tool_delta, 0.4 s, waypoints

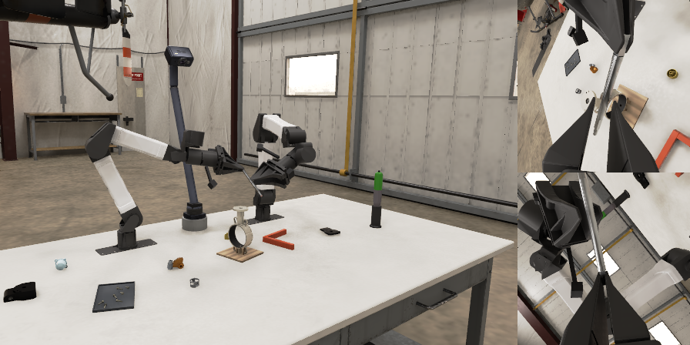R -60 251 1518, 94 15 32, -27 88 39, 5. L -13 280 1469, -71 54 -45, 21 77 60, 22. Camera 511, 0 17 99, 100 -2 0

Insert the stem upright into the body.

R504503497498502502495 L498499491501499501500
